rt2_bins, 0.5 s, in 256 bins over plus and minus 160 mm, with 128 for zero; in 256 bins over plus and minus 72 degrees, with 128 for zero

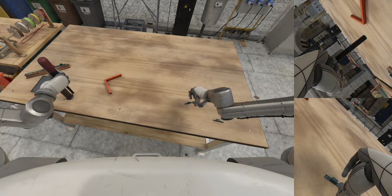R 503 -285 33, 0 1 -100, 96 27 0, 6, tips 17 35 121, 18 67 123, 7 47 78, -11 43 70. L 520 453 254, 70 71 -9, -70 71 12, 0, tips 24 -69 112, 22 -45 68, 6 -43 69, -10 -41 63. Base. Head 0 58. Camera 123 1 679, 53 0 -85, 0 -100 0

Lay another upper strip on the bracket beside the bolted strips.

0 127 135 114 128 128 125 237 128 126 130 128 130 130 128 128 131 128 128 130 128 128 128 128 128 128 255 128 128 128 128 128 128 128 128 128 127 129 128 128 128 128 128 128
